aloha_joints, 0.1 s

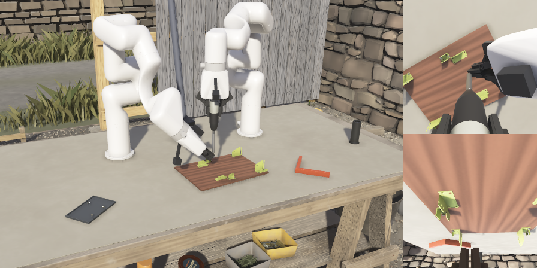R joints 9 4 10 142 73 44 49, 429 -85 107, 1 71 -70, -100 1 0, 2. L joints 50 11 -4 95 1 74 22, 428 -60 280, 0 -1 -100, -41 -91 0, 34. Camera 1772 -748 765, -84 40 -36, 43 91 1
[0.880, 0.194, -0.075, 1.653, 0.018, 1.290, 0.382, 0.39, 0.149, 0.067, 0.181, 2.483, 1.272, 0.766, 0.858, 0.02]

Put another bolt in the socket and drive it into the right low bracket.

[0.880, 0.194, -0.075, 1.651, 0.018, 1.292, 0.382, 0.22, 0.147, 0.058, 0.179, 2.483, 1.263, 0.772, 0.867, 0.00]
